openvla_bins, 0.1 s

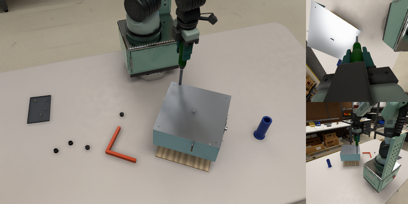R 109 -175 1059, -1 62 78, -39 -72 57, 34. Camera 1085, 0 -62 -78

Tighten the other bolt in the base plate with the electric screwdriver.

128 128 127 128 128 128 1
